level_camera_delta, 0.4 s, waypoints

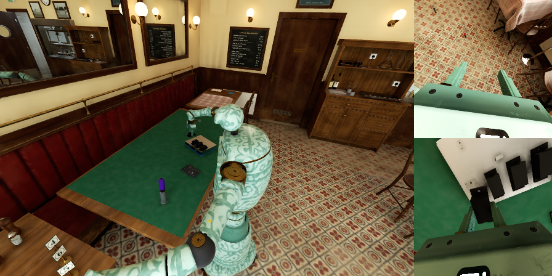R -118 859 1491, 0 100 0, 51 0 -86, 33. L -180 729 67, 44 71 -55, -78 0 -62, 71. Base. Camera 996, 2 52 86, 100 -4 0

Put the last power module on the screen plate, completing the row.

R503533519502478500490 L500500500 B500500500
